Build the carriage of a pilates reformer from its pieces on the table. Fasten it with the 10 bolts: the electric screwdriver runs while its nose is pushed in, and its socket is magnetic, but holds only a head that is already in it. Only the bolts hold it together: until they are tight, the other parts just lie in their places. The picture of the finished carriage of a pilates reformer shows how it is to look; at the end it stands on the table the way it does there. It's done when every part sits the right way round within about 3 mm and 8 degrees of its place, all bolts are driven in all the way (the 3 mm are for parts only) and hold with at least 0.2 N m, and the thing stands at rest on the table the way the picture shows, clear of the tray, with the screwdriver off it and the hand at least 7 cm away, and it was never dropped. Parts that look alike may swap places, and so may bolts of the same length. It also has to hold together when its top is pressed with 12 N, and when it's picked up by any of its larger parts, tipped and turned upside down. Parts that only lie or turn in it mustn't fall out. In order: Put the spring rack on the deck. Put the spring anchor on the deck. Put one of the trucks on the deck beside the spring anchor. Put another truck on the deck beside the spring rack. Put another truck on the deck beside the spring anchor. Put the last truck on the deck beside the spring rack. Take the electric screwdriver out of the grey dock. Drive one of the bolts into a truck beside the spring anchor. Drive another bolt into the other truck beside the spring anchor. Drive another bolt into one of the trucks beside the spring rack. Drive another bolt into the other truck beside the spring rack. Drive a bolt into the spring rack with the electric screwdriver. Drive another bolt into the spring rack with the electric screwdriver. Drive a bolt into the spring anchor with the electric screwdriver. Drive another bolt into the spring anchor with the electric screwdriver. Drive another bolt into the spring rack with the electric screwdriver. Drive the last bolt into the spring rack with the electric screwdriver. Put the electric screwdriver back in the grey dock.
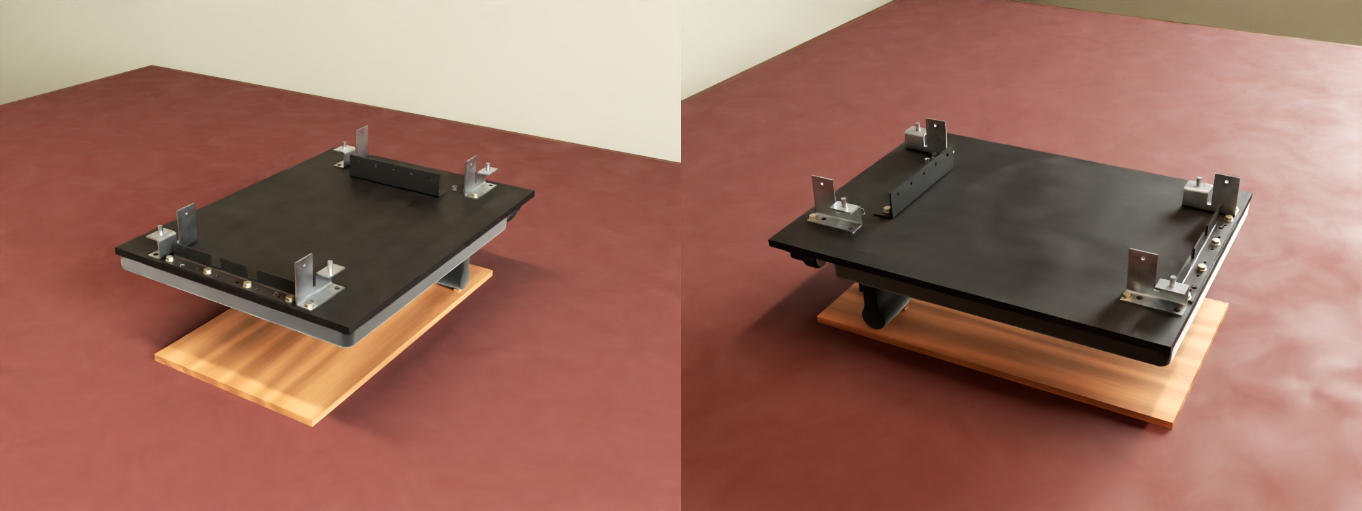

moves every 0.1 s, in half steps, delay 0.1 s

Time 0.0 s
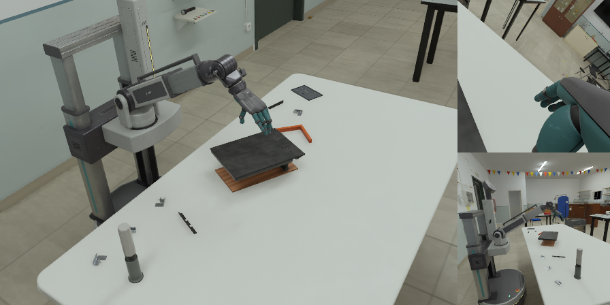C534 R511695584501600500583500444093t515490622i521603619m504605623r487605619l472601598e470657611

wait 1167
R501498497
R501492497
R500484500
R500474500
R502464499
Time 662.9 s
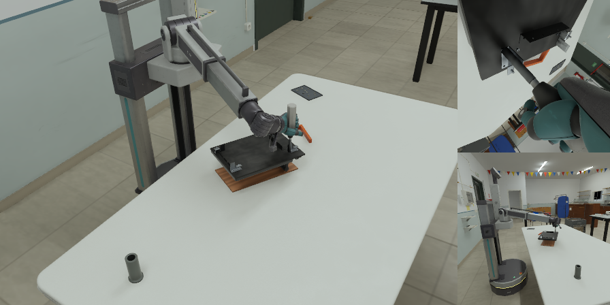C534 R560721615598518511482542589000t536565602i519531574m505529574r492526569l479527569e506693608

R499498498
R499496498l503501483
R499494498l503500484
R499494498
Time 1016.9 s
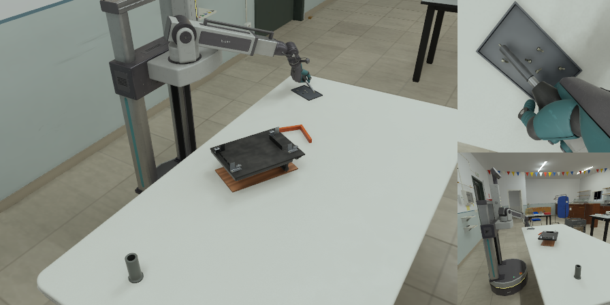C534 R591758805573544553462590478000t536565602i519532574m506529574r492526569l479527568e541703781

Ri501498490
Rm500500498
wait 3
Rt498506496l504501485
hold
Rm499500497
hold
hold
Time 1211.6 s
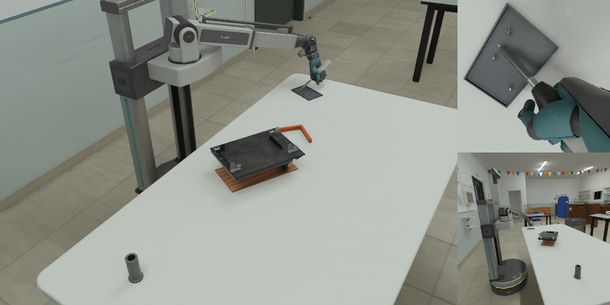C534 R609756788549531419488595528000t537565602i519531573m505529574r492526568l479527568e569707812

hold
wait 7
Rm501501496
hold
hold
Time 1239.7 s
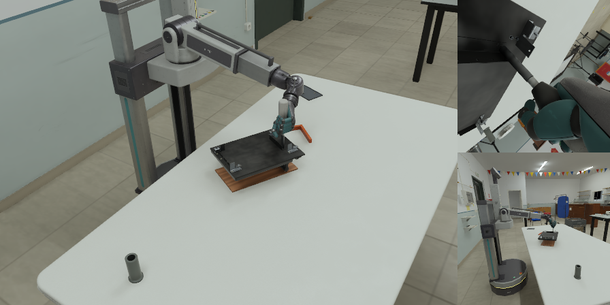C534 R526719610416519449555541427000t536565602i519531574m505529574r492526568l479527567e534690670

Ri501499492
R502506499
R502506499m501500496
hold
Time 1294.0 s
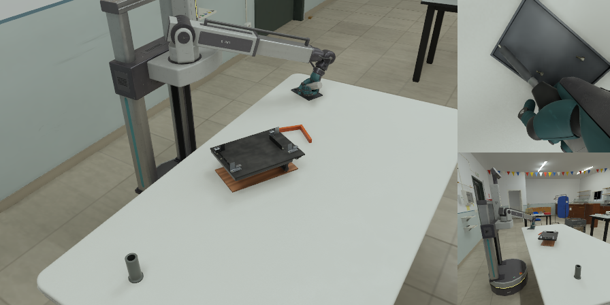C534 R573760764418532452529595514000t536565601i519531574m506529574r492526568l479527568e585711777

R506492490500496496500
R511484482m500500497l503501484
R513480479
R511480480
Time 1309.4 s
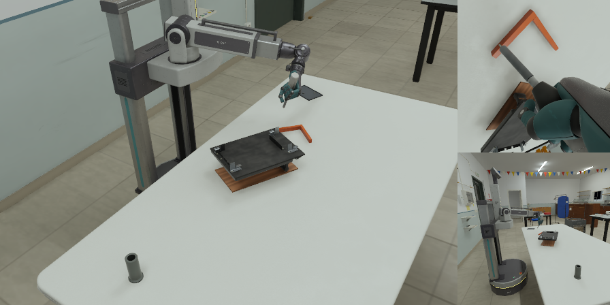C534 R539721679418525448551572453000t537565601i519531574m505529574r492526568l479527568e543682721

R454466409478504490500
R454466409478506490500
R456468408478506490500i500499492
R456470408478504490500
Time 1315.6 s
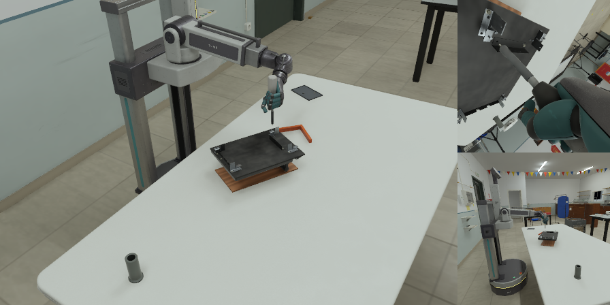C534 R518707637417519448554542427000t536565602i519531574m506529574r492526568l479527568e524679695

hold
Rt498506496
Rm500500497
Rl503501485
Rr500501490
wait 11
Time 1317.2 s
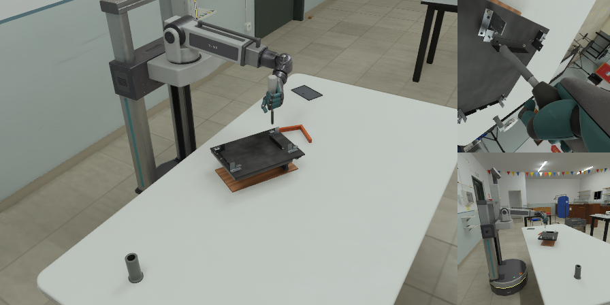C534 R518707637417519448554542427000t536565601i519531574m506529574r492526568l479527568e524679695

Rm499500497
hold
hold
hold
Rm500500497
Ri501499493
Rm501500497
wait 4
Ri501499492
Rr501501490
hold
hold
Rl502500485
hold
Ri500499492r500501490
Rl503501485
hold
hold
hold
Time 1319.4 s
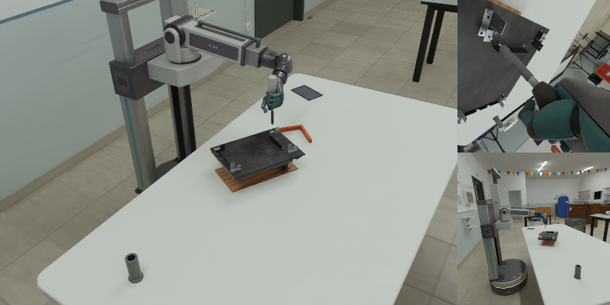C534 R518707637417519448554542427000t537565601i519532573m506529574r492526568l479527568e524679695

hold
R500500496l503501485
R500500484m499500497
R501504469t497506497
R503512457
R503524457
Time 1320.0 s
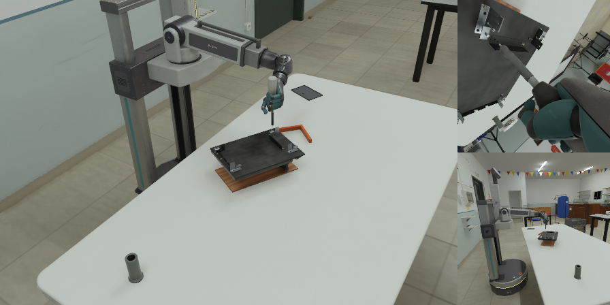C534 R518707634416519449554542427000t537565601i519532573m505529574r492526568l479527568e524680692

R500534472
R500536488m500500498
R501530497501500497500
R500520500m501500497
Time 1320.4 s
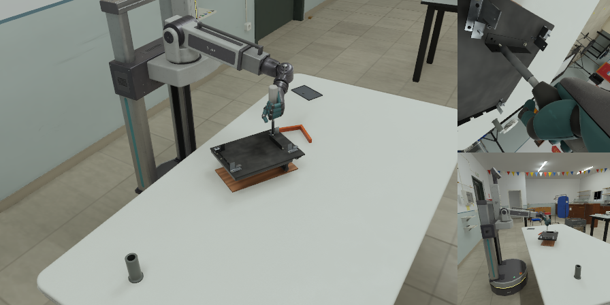C534 R518714628416519449554542427000t536565602i519532573m505529574r492526568l479527568e525685687

R500510500i501498493l504501485
R500502500502500499500
hold
Rr500501490
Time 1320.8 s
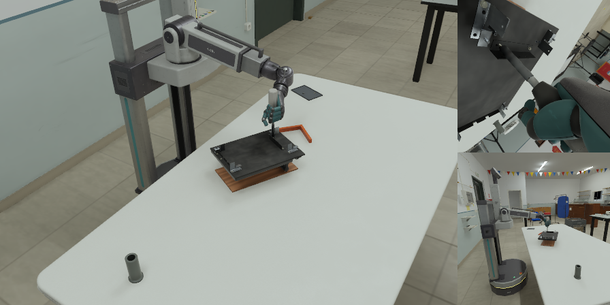C534 R518717628416519449554542427000t536565602i519531574m506529574r492526568l480527568e525688687

Rl504501484
hold
hold
Rl503501484
Ri500498492
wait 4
Rm500500497
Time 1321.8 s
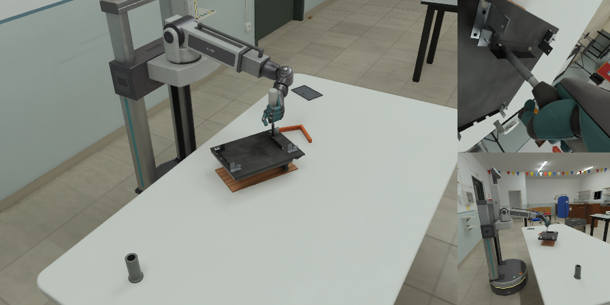C534 R518717628416519449554542427000t536565602i519531574m506529574r492526568l479527568e525688687

hold
hold
hold
hold
Rt498506496
Rl503501485
hold
hold
Rt498506497
hold
hold
Ri501499492
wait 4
Rr500502491
Rm499500497
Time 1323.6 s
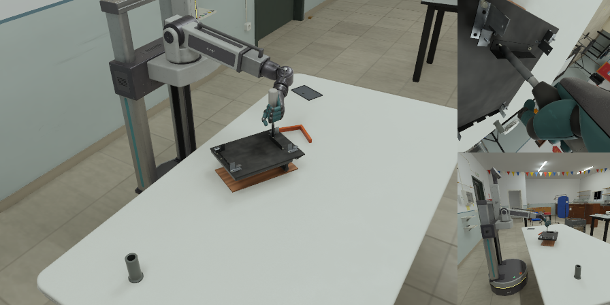C534 R518717628416519449554542427000t537565602i519531573m506529574r492526568l479527568e525688687

hold
hold
Rm500500497
hold
Rr500501490
Ri500498492
Rt497506496
Rm501500497
hold
hold
hold
hold
hold
Rr500500490
hold
hold
hold
hold
Rm500500497
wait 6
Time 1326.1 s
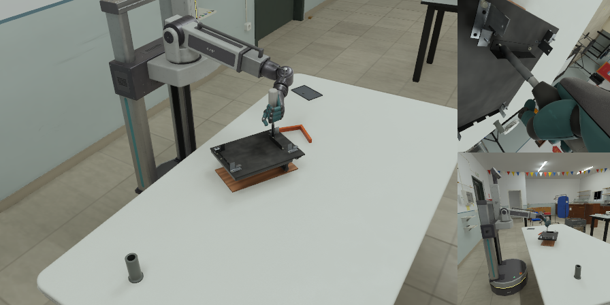C534 R518717628416519449554542427000t536566601i519531573m506529574r491526568l479527568e525688687

R499500498
R496502498
R494504497
hold
hold
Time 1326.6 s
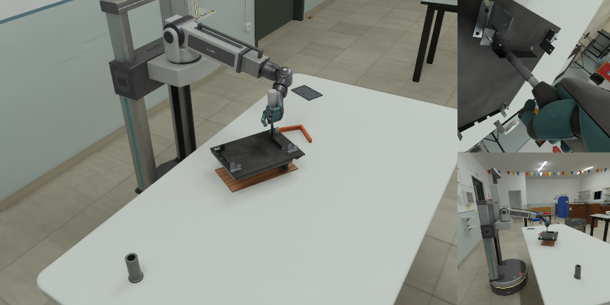C534 R517718628416519449554542427000t536566601i519531573m506529574r491526568l479527568e524688686

hold
hold
Rm499499497
Ri501499493
hold
hold
Rm500500497
hold
Rm501500497r501501490
hold
Rt498506497
Rl502500485
hold
R501500497
Rl503501485
hold
hold
Rr500500490l503501485
Ri500499492
hold
hold
Rr500501490
hold
Ri500498493
hold
Rm500501497
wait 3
R502502499l504501484
R502504499m500500497
R500506500
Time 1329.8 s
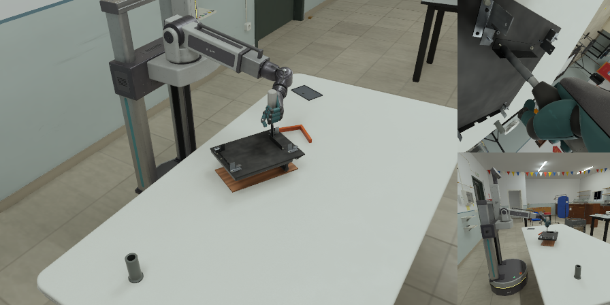C534 R517718628416519449554542427000t537565602i519531574m506529574r492526568l479527568e524688686

R499506498i501498493
Rl503501484
R502502499
R502504499
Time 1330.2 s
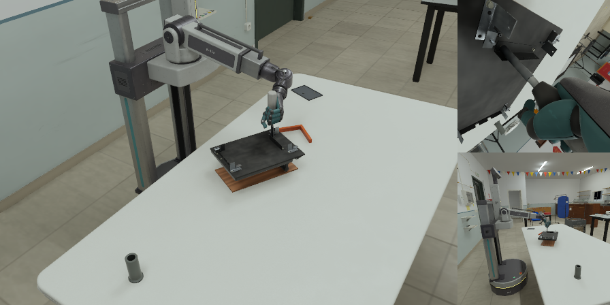C534 R517719628416519449554542427000t537565602i519531574m506529574r492526568l479527568e524689686

R501506497t497506496m500499497
R501506497
hold
R502504499
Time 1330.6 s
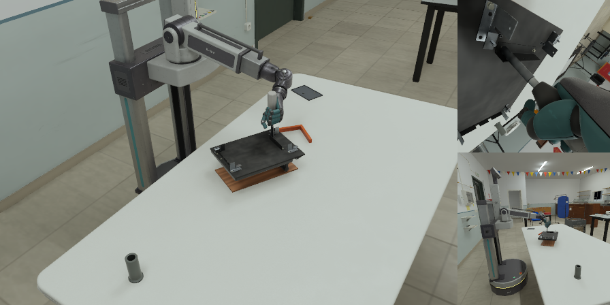C534 R517720628416520449554542427000t536565601i519531574m505529574r492526568l479527567e524690686

R502506499
hold
hold
Rl503501485
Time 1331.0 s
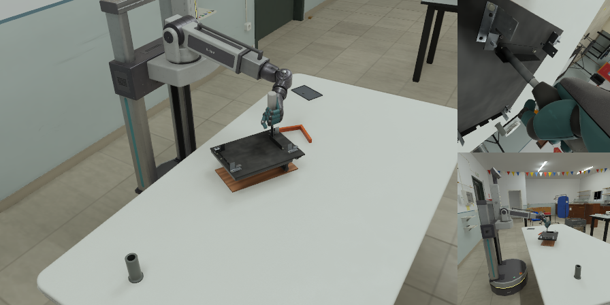C534 R517720628416520449554542427000t536565601i519531574m505529574r492526568l479527567e524690686

R502506499
hold
hold
Ri500499493
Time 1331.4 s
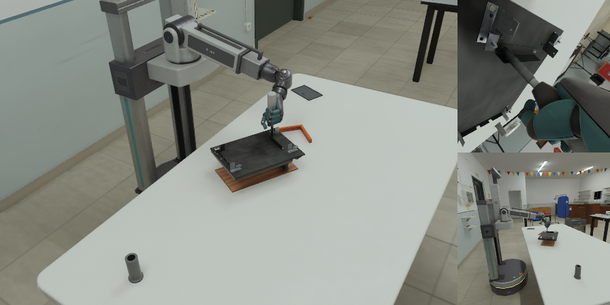C534 R517720628416520449555542427000t536565601i519531574m505529574r492526568l479527568e524690686

R502506499m500500497
hold
hold
R502506499
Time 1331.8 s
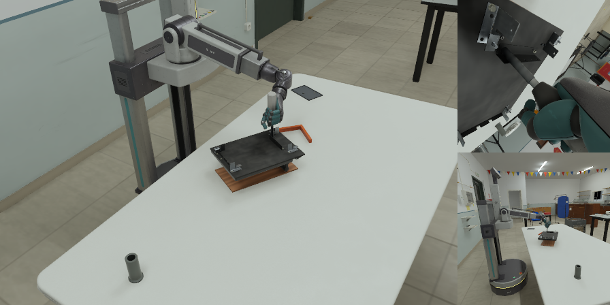C534 R517720628416520449555542427000t536565601i519531573m505529574r492526568l479527568e524690686

Rr500502490
hold
R502506499
hold
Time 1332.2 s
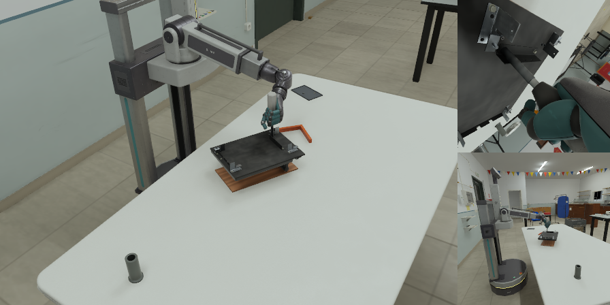C534 R517721628416520449555542427000t536565601i519531573m505529574r491526568l479527568e524690686

hold
R502506499
hold
R502506499i501499493
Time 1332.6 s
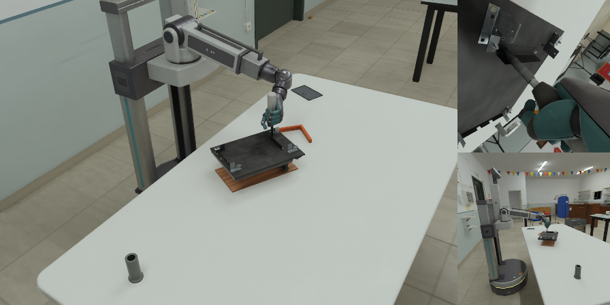C534 R517721628416520449555542427000t536565601i519531573m505529574r491526568l479527567e524690686

Rm501501497
R502506499r501501490
hold
R502508499t498506497
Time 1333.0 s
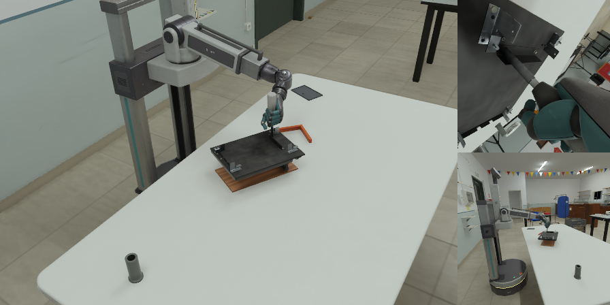C534 R517721628416520449555542427000t536565601i519532573m506529574r492526568l479527568e524691686

hold
R501506497m500500497
hold
Rl504501484
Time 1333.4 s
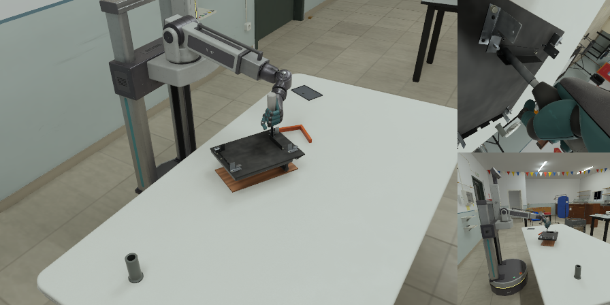C534 R517721628417521449555542427000t536565602i519532573m506529574r492526568l479527568e524691686

R502506499i501498493
Rm500499497
hold
hold
hold
hold
hold
hold
hold
hold
Rl503501485
Rt498507496i500498493
hold
Rr500500490
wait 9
Rr501501490l504501485
hold
Rm501500496
hold
R502504499
R502500499
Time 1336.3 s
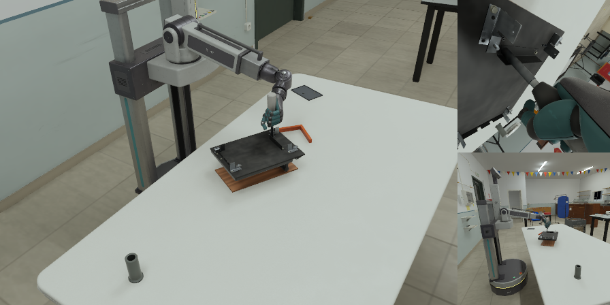C534 R517721628417521449555542427000t537565602i519531574m506529574r492526568l479527568e524691686

R502498499t497508495
R502498499
R502496499r500501490
R501496497m500500497
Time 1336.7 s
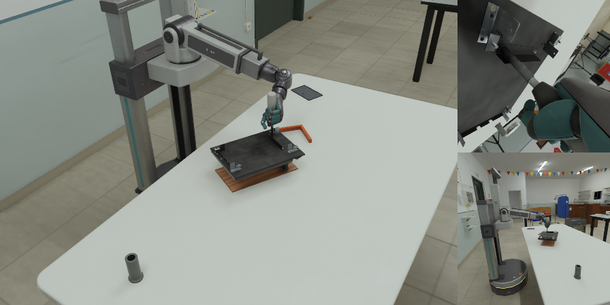C534 R517720628416520449555542427000t536565602i519531574m506529574r492526568l479527568e524690686

R501494497i501499492
R502490499
R502486499l503501485
R503486501t497507496
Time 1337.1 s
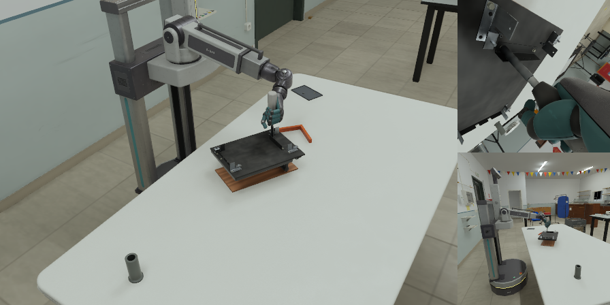C534 R517719628416519449554542427000t536566602i519532573m506529574r492526568l479527568e524689686

R503480501
R504472502
R502460508
R503454517m499500496
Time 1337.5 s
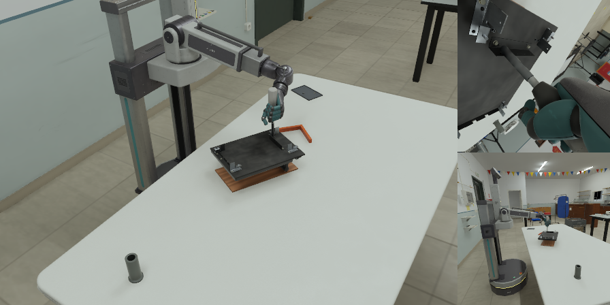C534 R517715628416519449554542427000t536566602i519532573m506529574r492526568l479527568e525686687

R501464534i500498493
R500482548t498506496
R500492544
R499496531m500500497
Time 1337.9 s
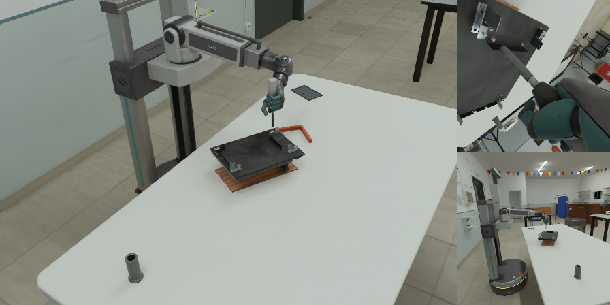C534 R518708635416519449554542427000t536566602i519532573m505529574r492526568l479527568e524680693

hold
hold
hold
hold
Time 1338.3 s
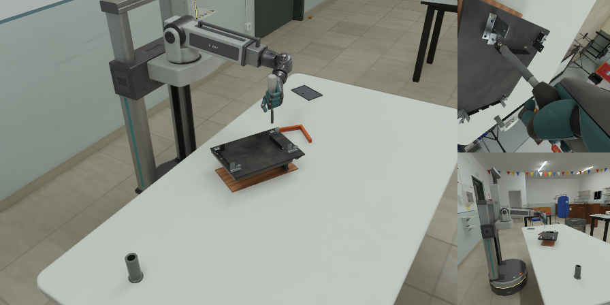C534 R518707639416519449554542427000t536566601i519532573m505529574r492526568l479527568e524680696

Ri501498493m501500497
hold
hold
hold
hold
hold
Rt498505497r500502490
hold
Ri500498493
hold
Rm500500497
hold
hold
hold
Rr500501489
hold
Rt497506497
Rm499500497
hold
hold
hold
hold
Rm500499496
hold
Rm501499496
hold
Rm501500497
hold
hold
hold
hold
hold
hold
Rm500500497
Rr501500489
hold
hold
hold
hold
Rr500501489
hold
hold
Rm499500496
hold
hold
hold
Rm500500497
hold
hold
Rt498505497m501500497
hold
hold
hold
hold
hold
Rt498506497i501498493
Rr500502489
hold
hold
hold
hold
Rt497506496
Rm500500497
hold
hold
hold
hold
Ri500498493
hold
hold
hold
hold
Rm499500497
hold
hold
hold
hold
Rm501500497r500501489
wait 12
Rm500499496
hold
hold
hold
hold
hold
hold
Rm500500497
hold
hold
hold
hold
Rt498506497
hold
Rr501501489
hold
hold
hold
hold
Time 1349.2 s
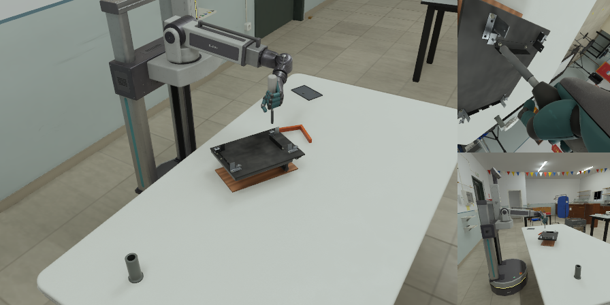C534 R518707639416519449554542427000t537565602i519531573m505529574r492526568l479527568e524680696

Rt497507496r500501489
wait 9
Rm500501497
Rt498507495
hold
hold
hold
hold
Rm500500496
hold
Rt497506497
hold
Rm500499497
hold
hold
hold
hold
hold
hold
hold
hold
Rr500501489
hold
Rm501500496
hold
hold
hold
hold
Rt498506497
R500498500m500500497
R507500508503500501500
R515506519505498501500t498506496
R525512536508494502500
R535516553512492505500
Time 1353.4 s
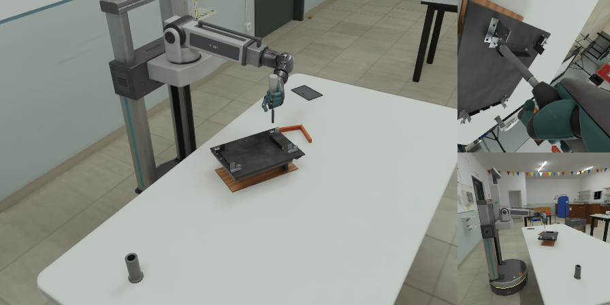C534 R519708641416519449554544428000t537565602i519531573m506529574r492526568l479527568e525680698

R544520569516490507500
R552524578518488508500
R555528584520488507500
R556530585520490507500m499500496
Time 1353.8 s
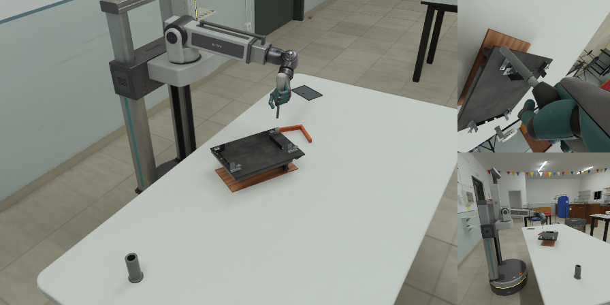C534 R528712655420519444557553437000t537565602i519531573m506529574r492526568l479527568e531681709

R558530584518490508500
R558530584518488508500
R556530585520488507500
R557530587520490507500t497506497
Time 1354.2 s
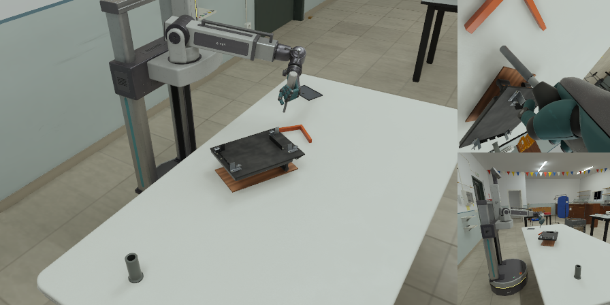C534 R540719674423521439558564449000t537565602i519531573m505529574r492526568l479527568e540684722

R557532587518490508500
R559534586518488508500m501500497
R556534585520488507500
R556534585520490507500
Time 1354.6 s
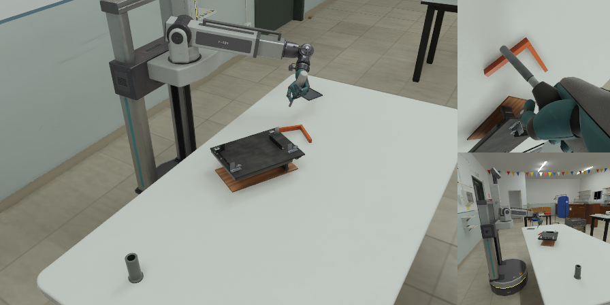C534 R553726692427523435557574463000t536565602i519531573m505529574r492526568l479527568e551687735

R554534586520490507500
R555532584520490507500
R555532584518490508500
R556534585518490508500
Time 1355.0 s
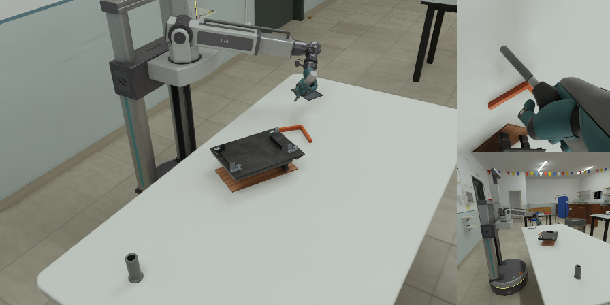C534 R565734711431527432554581477000t536565602i519531573m506529574r492526568l479527568e562691748

R554536586518490508500
R554534586519490505500m500499497
R553534585519490505500
R553534585517488506500
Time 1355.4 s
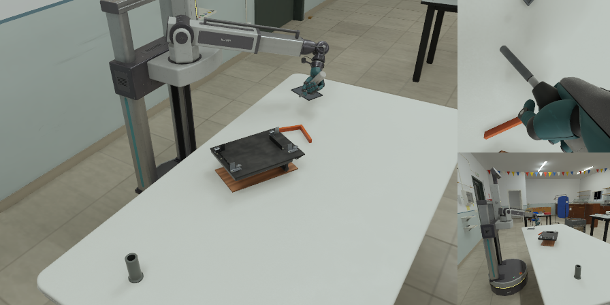C534 R577741729435530430549587491000t536565602i519531573m506529574r492526568l479527568e573695762

R549532578517490506500
R544528569516492504500
R533522553514494504500m500500497
R524514537510496501500
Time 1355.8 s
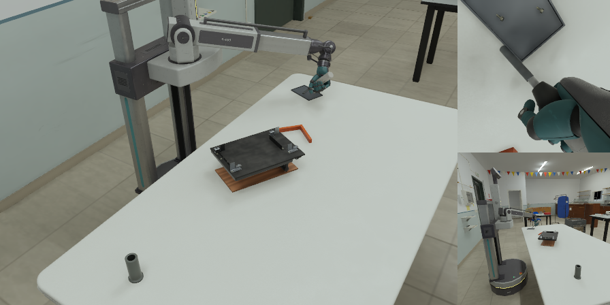C534 R587749746438534429544589504000t536565602i519531573m506529574r492526568l479527568e584700774

R513506518
R506502506t498506496
R500500500502500499500i501499494
hold
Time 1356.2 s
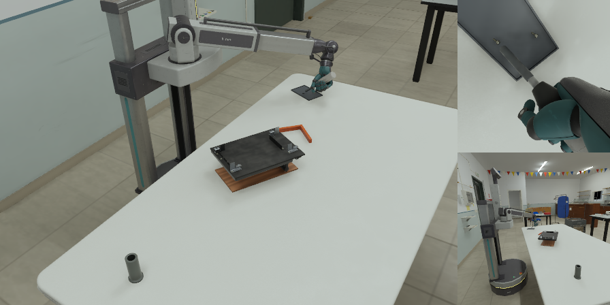C534 R590751752439536429543590508000t536565602i519531573m506529574r492526568l479527568e587701778

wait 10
Ri500498493
hold
hold
hold
hold
hold
Rt497506497
hold
Rm500501497
hold
hold
hold
Rm500500497r501501489
hold
hold
Rl503500485
hold
Rm500499497r500501489
hold
hold
hold
hold
hold
hold
Ri501498493
hold
hold
Rt498506497
Rl504501485
hold
Rt498506496
hold
Rl504501484
Rm501500497
hold
hold
Rl503501485
hold
hold
hold
Rm500500497
hold
hold
Ri500498493
Rm499500497
hold
hold
hold
hold
hold
Rm501500496
hold
hold
hold
Rm500500497
Rt497506497
hold
hold
hold
hold
Ri500499494
hold
hold
hold
R499500498
R497506499
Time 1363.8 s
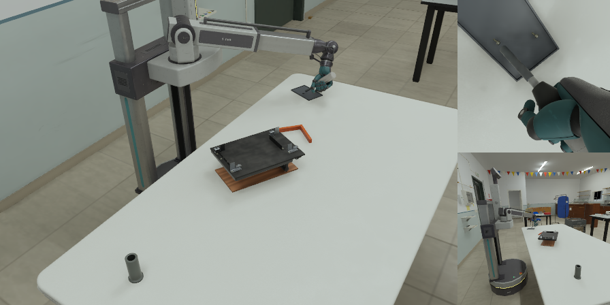C534 R590751752439536429543590508000t536565602i519532574m506529574r492526568l479527568e587701778

R497508499503500498500l503501486
R497508499t498506496
Ri501498493
hold
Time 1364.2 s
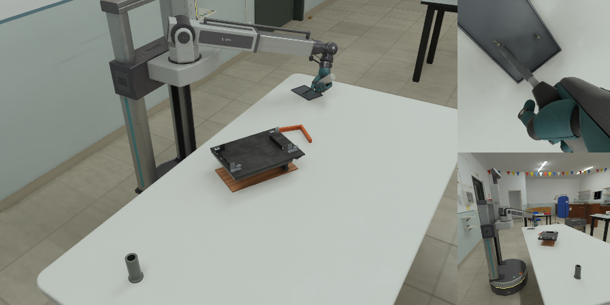C534 R590753752439537430543590509000t536565602i519532574m506529574r492526568l479527568e587703777

hold
R499498498
hold
hold
hold
hold
hold
hold
Rr500501489
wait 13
Rm500499497
hold
hold
Rt497505497
hold
Rm500500497
hold
hold
hold
hold
hold
hold
Ri500498493
hold
hold
hold
Rt498505497
hold
hold
hold
hold
R501498502501496497500
R501502509499490498500
R502504511499488498500
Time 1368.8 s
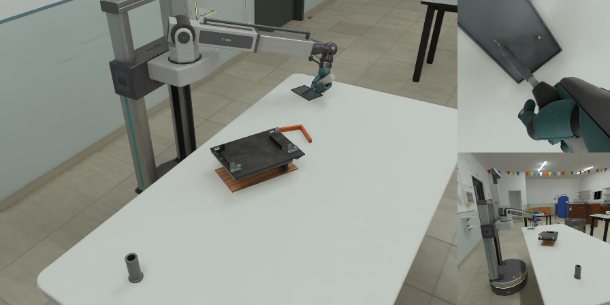C534 R590753752440537429543590510000t536565601i519531574m505529574r492526568l479527568e586703778

R501502506
R500498500
Rm500501497
hold
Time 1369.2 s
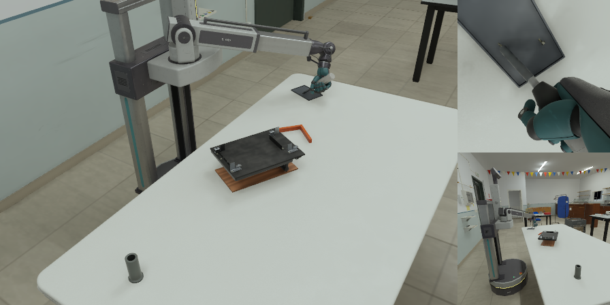C534 R590754754444536425543590511000t536565601i519531574m505529574r492526568l479527568e585704780

hold
Ri501499493
hold
Rm500500497
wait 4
Rm501499497
hold
R500500500
R500504500t498506497
R499506498
R499506498
